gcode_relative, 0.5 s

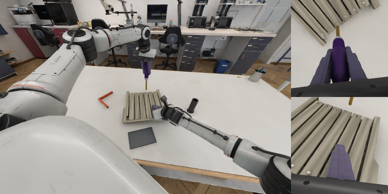R 525 288 804, 40 72 -57, 87 -49 0, 0. L 639 437 970, 23 6 -97, -27 96 0, 30. Base. Head 38 42. Camera 135 51 1306, 58 46 -67, 62 -78 0

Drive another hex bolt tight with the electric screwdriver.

T1 G91 G1 X0.0 Y0.0 Z0.0 A0.0 B0.0 C0.0 S1.1
T2 G91 G1 X0.0 Y0.0 Z0.0 A0.0 B0.0 C0.0 S19.9
